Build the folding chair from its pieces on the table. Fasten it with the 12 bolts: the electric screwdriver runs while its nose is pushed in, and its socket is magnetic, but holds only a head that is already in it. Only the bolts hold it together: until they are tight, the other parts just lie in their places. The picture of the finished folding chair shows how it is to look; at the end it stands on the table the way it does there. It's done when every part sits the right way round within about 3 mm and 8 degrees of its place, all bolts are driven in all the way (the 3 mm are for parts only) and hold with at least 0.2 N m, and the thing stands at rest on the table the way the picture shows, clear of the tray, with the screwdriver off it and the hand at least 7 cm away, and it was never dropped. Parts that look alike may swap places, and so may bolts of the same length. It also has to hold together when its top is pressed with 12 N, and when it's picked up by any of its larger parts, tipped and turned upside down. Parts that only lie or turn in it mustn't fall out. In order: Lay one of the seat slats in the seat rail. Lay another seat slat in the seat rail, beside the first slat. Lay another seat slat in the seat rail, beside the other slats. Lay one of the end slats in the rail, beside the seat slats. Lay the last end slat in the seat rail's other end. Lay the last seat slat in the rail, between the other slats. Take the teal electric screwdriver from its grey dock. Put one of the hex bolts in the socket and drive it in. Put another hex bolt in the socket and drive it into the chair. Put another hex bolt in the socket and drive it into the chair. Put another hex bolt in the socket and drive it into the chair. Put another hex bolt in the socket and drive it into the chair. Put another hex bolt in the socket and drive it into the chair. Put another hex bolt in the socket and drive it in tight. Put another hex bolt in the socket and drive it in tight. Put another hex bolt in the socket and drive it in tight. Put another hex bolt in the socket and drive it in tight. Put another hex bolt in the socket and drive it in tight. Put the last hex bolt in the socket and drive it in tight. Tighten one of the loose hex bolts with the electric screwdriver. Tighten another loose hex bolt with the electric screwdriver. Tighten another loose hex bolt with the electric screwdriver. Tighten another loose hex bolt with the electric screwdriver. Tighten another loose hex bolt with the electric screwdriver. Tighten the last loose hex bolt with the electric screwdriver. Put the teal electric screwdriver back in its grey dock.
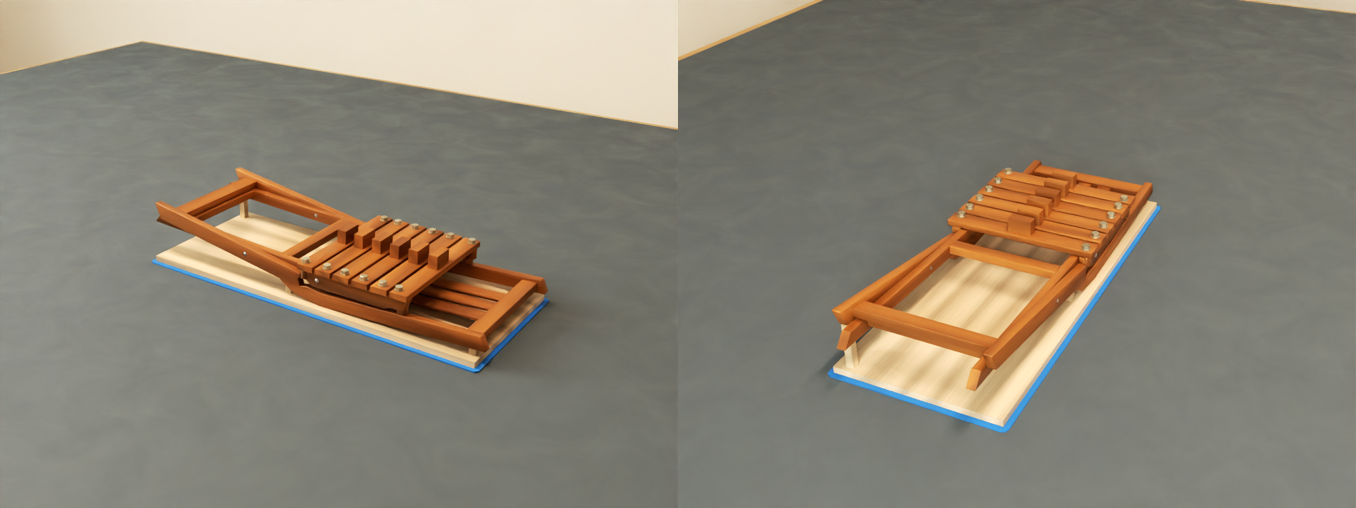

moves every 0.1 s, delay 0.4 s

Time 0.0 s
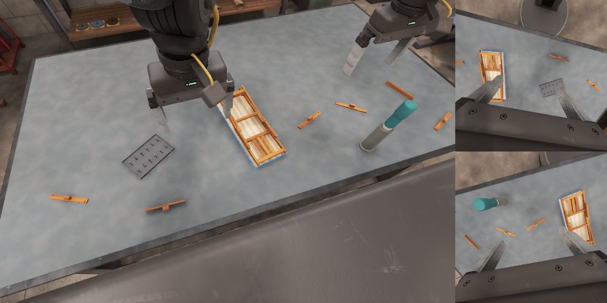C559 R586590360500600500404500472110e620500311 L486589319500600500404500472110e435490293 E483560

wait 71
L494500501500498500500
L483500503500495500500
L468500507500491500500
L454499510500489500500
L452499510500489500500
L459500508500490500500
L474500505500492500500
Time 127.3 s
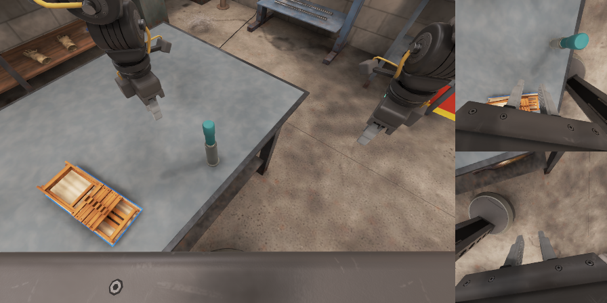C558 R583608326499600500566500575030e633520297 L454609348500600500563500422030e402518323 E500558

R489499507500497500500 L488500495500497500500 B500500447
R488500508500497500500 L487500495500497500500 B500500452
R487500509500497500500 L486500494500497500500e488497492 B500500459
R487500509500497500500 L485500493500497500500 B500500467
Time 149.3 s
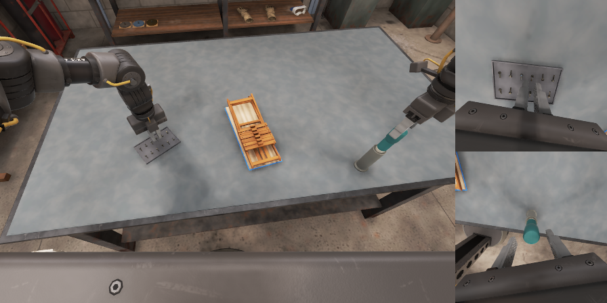C558 R620624340500600500587500549060e644535289 L436668369500600500582500558012e403566330 E500558

R500508501
R499503500
R499501499
hold
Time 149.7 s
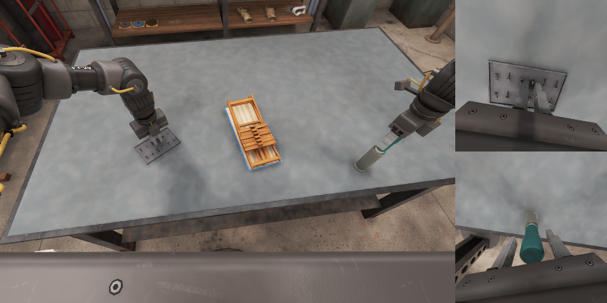C558 R620636340500600500587500549060e644541290 L436673369500600500580500560012e404568330 E500558

hold
R500500500500500500460
R500500500500500500460
R500500500500501500460
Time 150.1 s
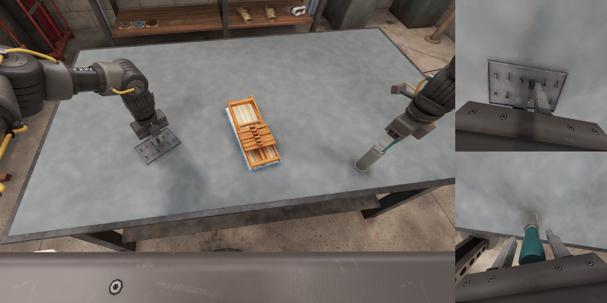C558 R620638340500600500587500549060e644542291 L436673369500600500580500560012e404569330 E500558

R500500500500500500460
R500500500500500500460
hold
R499499500
R499496500
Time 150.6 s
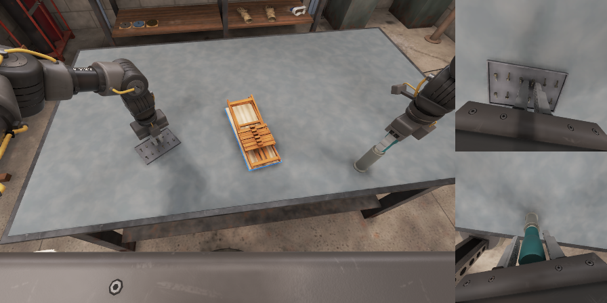C558 R620638340500600500588500548035e644542291 L436673369500600500580500560012e404569330 E500558

R500491500500500500500
R499483500
R499475500
R500467500
R502460500
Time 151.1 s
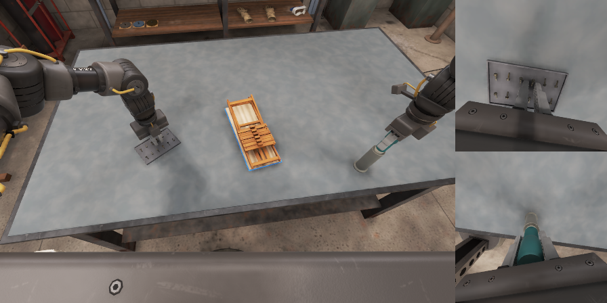C558 R620638340500600500587500549035e644542291 L436673369500600500580500560012e404569330 E500558

R501454501
R500452500e496474493
R499455500e493470495
R499460500e492470495
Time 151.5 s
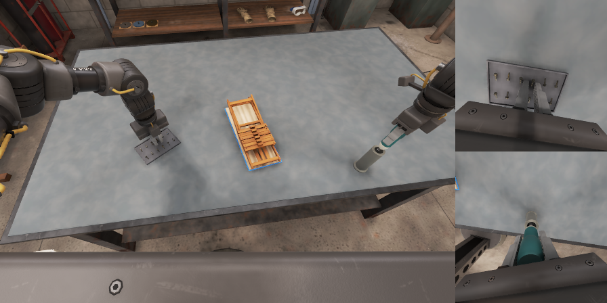C558 R620628340500600500587500549034e645537288 L436673369500600500580500560012e404569330 E500558

R499474501
R500489501
hold
hold
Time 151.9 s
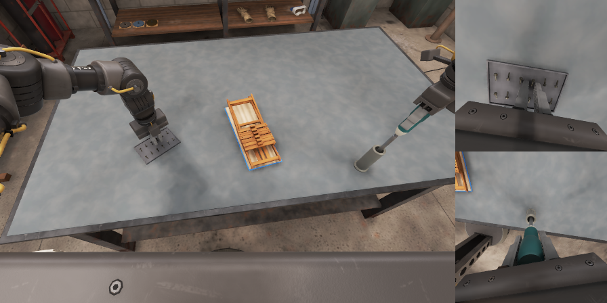C558 R620609340500600500587500549034e643526285 L436672369500600500580500560012e403568330 E500558

hold
hold
hold
hold
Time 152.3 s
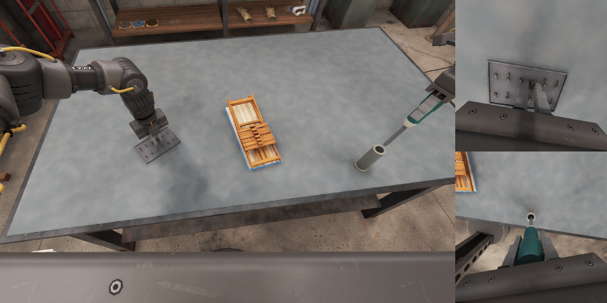C558 R620605340500600500587500549034e643524285 L436672369500600500580500560012e403568330 E500558

hold
hold
hold
hold
hold
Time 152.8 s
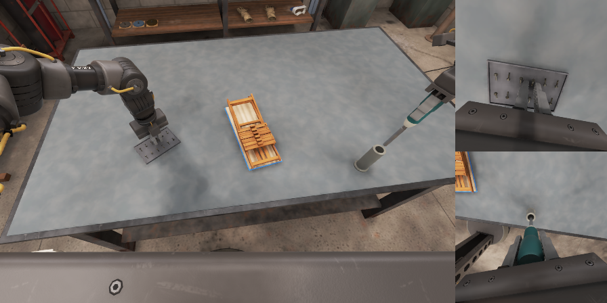C558 R620605340500600500587500549034e643524285 L436672369500600500580500560012e403568330 E500558

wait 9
R497499500 L500501500500499500488
R487497501
R473495502
R456495503
R445497504e478488524
R438500505
R437501505
R437502504
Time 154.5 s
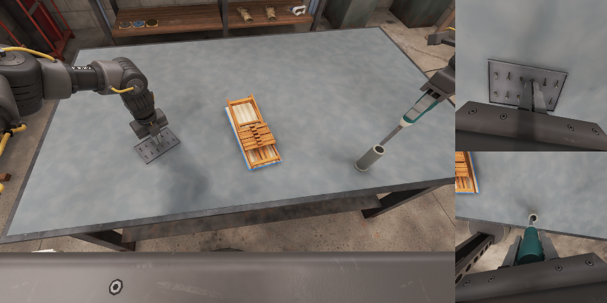C558 R616604341500600500587500549034e641523287 L436672369500600500579500561002e403568330 E500558

R439501503e464492530 L499500500
R438502503 L500494501
R438503503 L502487501502503498500
R438503505 L512479499507510494500
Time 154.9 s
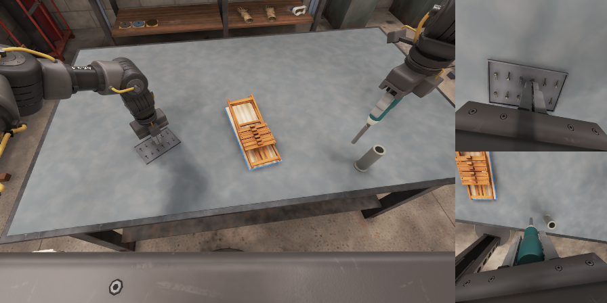C558 R591604343500600500587500549034e628519301 L436672369500600500579500561002e404568330 E500558

R438503506e451497528 L523476494513517490500
R438501505 L537477489518523487500
R437500504501500500500 L545480486522526485500
R437499504 L549486484525528486500e472507483
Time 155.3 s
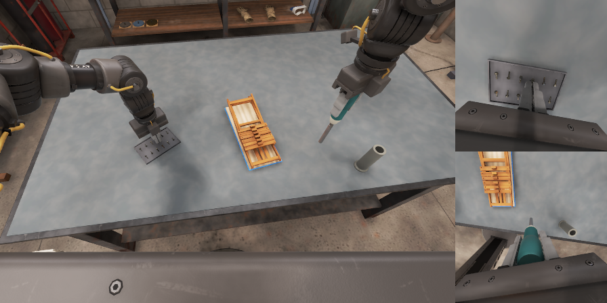C558 R567606344500600500587500549034e612517313 L437669369501600502581498559002e400565329 E500558

R437500505 L550491484527527487500
R438501505 L551496485529526489500
R439502504 L551499485531524490500
R444503504 L550499485533522492500e495544486
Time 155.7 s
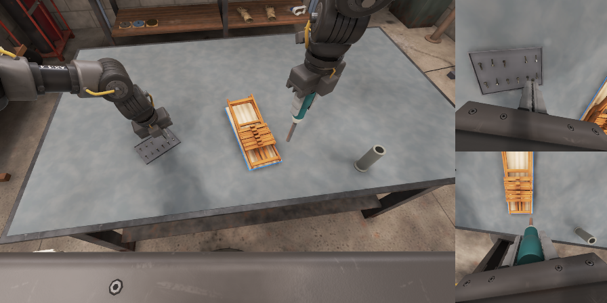C558 R542606347500600501587500549034e592516323 L451661365522595522592472528002e388564324 E500558

R450503503e453503502 L550498485534521494500
R462504502 L552497486536519496500
R474504501 L552496488537517497500
R485506501 L549496489538514498500
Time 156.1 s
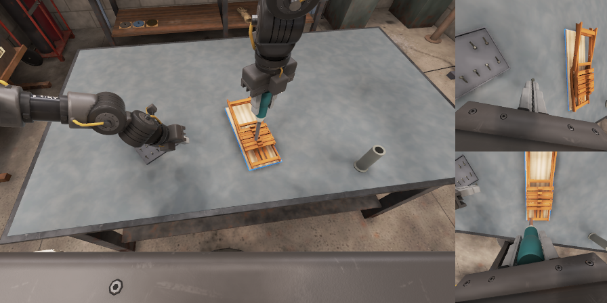C558 R518608349500600500587500549034e570519328 L471659359546577544589458482002e383577318 E500558

R492506501 L544494492539511498500
L533494494535508499500
R499502500 L523493495529505499500e526534489
R500500499 L513492497518503500500
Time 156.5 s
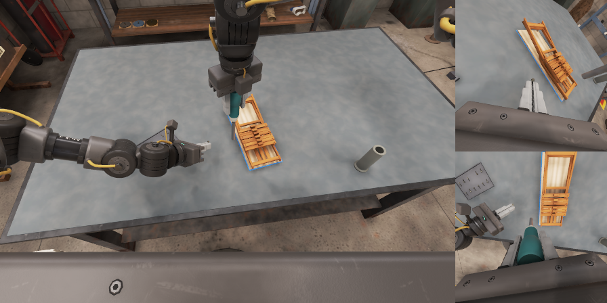C558 R504609350500600501587499549034e558520328 L491657354563549560577471444002e390597313 E500558

L507492498
L502494500
L501497500
hold
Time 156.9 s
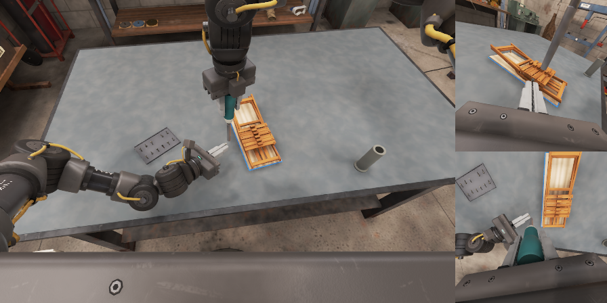C558 R503611351500600501587500549034e557521329 L502655351570520568570497429002e400611309 E500558

hold
hold
hold
hold
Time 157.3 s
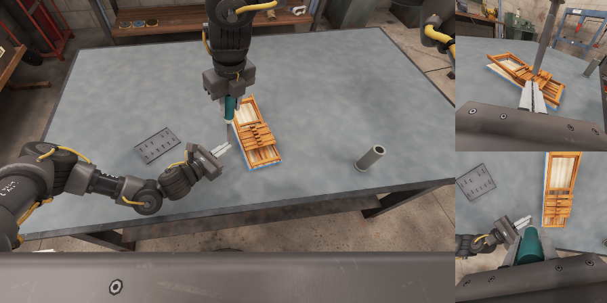C558 R503611351500600501587500549034e557521328 L503653351570518569570499428002e400611309 E500558

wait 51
L500498500
L499495499
L499493499
L499494499
L500494500
L500495501
L500496500
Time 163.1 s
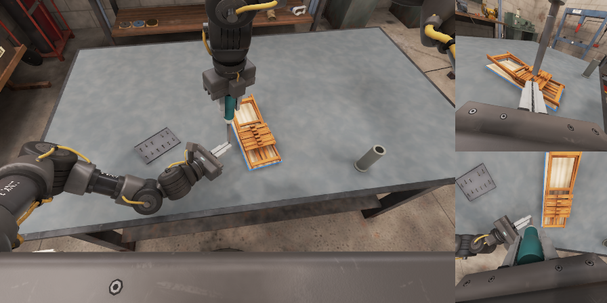C558 R503611351500600501587500549034e557521328 L503652351570518569570499429002e399610309 E500558

L499498498
L500499498
L501500501
L500500501
